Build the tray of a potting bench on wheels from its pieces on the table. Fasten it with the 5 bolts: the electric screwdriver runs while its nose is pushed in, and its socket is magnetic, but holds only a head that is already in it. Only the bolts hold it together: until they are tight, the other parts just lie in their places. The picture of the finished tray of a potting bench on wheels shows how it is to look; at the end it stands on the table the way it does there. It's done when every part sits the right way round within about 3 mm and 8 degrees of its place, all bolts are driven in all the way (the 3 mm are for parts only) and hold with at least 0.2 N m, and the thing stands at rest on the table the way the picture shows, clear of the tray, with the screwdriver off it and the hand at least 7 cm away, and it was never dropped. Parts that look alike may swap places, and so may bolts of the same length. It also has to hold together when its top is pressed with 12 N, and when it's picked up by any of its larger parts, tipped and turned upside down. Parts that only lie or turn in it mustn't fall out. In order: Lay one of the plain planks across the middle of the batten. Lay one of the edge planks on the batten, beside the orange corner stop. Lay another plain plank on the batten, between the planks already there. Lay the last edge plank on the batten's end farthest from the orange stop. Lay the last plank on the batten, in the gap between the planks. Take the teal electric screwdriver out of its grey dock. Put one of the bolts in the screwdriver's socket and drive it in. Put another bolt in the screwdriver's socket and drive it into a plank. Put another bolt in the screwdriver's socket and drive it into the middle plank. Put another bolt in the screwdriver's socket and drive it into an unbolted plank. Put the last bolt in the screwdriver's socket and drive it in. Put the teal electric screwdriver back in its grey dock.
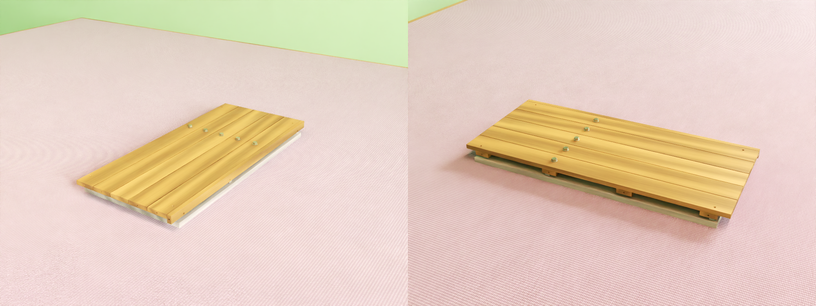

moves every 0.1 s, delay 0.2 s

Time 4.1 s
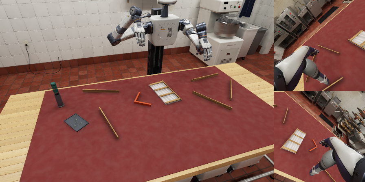C536 R503609563500600500527500404096t515488623i521606624m504606625r487607622l472604602e444619611 L623636556501600500473500596096t515512623i521394624m504394625r487393622l472396602e649647626

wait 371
Ri499500500m500492500r500498500
Ri497500500m500470494r500475500l501490505
Ri495500500m501447474r501445484l504460505
Ri495500500m502449453r502441459l507438483
Rm502470457r502462446l506448457
Rr501487462l503476456
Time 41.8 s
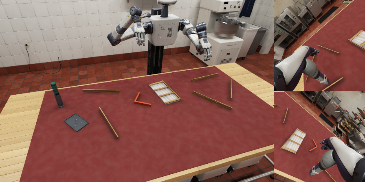C536 R503609563500600500527500404092t515488623i519606624m504585622r487591622l472598605e444619611 L623636556501600500473500596096t515512623i521394624m504394625r487393622l472396602e649647626

Rr501499484l500498473
Rl500500493
Rr500500499l501500498
R499501500t500506502i500488502r500500499l501500498
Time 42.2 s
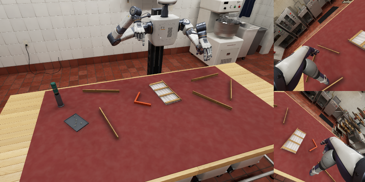C536 R503609563500600500527500404072t515488623i515605624m506543575r490540568l478538563e444619611 L623636556501600500473500596096t515512623i521394624m504394625r487393622l472396602e649647626

R495505498t500512501i500483498e491497510
R490511496t500511501i500485496e484494519
R484517492500501500500t500511499i500487486
R480522489500502500500t500509495i501488485
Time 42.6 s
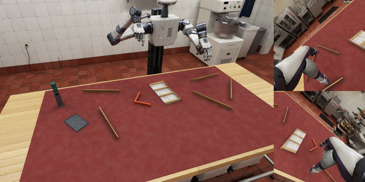C536 R502609563500600500528500404060t515493625i515594625m506543575r490540566l479539560e443619613 L623636556500600500473500596096t515512623i521394624m504394625r487393622l472396602e649647626

R473528485500502500500t500511488i501489488e478495536
R467533483500503500500t500511483i501490495
R462536482499504500500t500510487i501490499
R460538481499505500500t501512493i501495500
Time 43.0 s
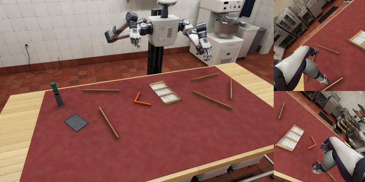C536 R493619558499600500525501403034t516510617i516575608m506543575r490540566l479539560e435618623 L623636556500600500473500596096t515512623i521394624m504394625r487393622l472396602e649647626

R461539480499505500500t501511498i500495500
R462540480500505499500t501506500i500499500e492477526
R463540482500505499500t500502499i501493498m500500498r500500499l500500499
R462539483499506500500t501510495i503485493m500500497r500500497l500500497
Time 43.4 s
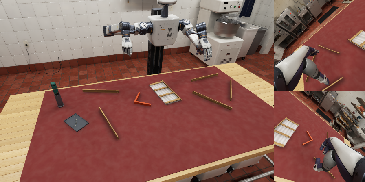C536 R478634551499600500519500402016t517524607i517567608m506543575r490540566l479539560e428610639 L623636556500600500473500596096t515512623i521394624m504394625r487393622l472396602e649647626

R462539483499506500500t502520491i504479488m500500497
R461539482499506500500t502518493i503486493m500500497r500500497l501500497
R460540481500506500500t500494504i497513507m500500502r500500502l500500502
R460540482500506500500i497515507m500500503r500500502l500500502
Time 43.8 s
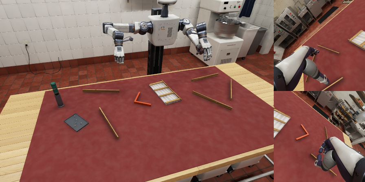C536 R465648545500600500513500401000t517534603i520553601m506543572r490540564l479539557e427605644 L623636556500600500473500596096t515512623i521394624m504394625r487393622l472396602e649647626

R461540481500505500500i497513506
R460541481499505501500r500500501l500500501
R461540481499505501500t500499500
R461540482500504501500
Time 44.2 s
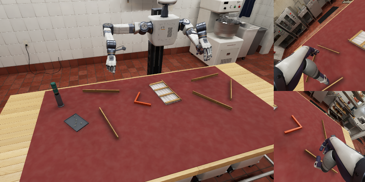C536 R447665537500600501505501400011t517529606i518565607m506543574r490540565l479539559e427608642 L623636556500600500473500596096t515512623i521394624m504394625r487393622l472396602e649647626

R464539484500503500500
R468538486500503500500
R475535489
R483531492
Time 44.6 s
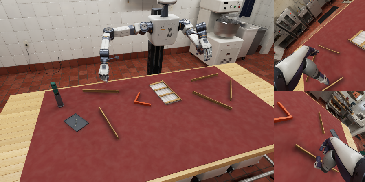C536 R432681530500600501500501400011t518528606i517565608m506543574r490540566l478539559e429616636 L623636556501600500473500596096t515512623i521394624m504394625r487393622l472396602e649647626

R491524496499501501500
R497518500
R500510501
hold
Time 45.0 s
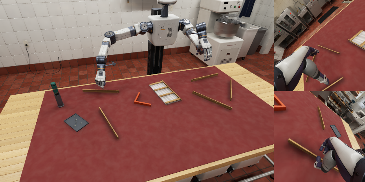C536 R426692528500600500498500400011t518528606i517565608m506543574r490540566l478539559e432624631 L623636556501600500473500596096t515512623i521394624m504394625r487393622l472396602e649647626

hold
hold
hold
hold
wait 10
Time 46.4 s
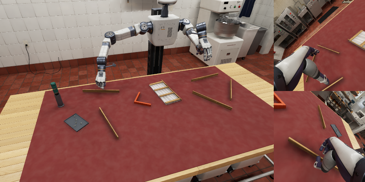C536 R426694528500600500498500400011t518528606i517565608m506543574r490540566l478539559e432625631 L623636556501600500473500596096t515512623i521394624m504394625r487393622l472396602e649647626

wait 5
R501505500
R503511499500499500500
R503516499
R501516499t500501500i500499500
R500512500t500502499i500498499
R500507499t500507497i501493497m500500498r500501498l500501498
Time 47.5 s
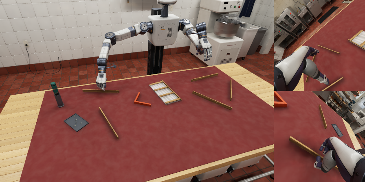C536 R427697528500600500499500400011t518528606i517565608m506543574r490540566l478539559e433626630 L623636556501600500473500596096t515512623i521394624m504394625r487393622l472396602e649647626

R500503496t501512495i502488494m500500497r500500497l501500497
R500501494t501513495i502488494m500500497r500500497l501501497
R500501492t501509497i501493497m500500497r500500497l501501498
R499501493t499492504i498508505m500500502r500500502l500500502
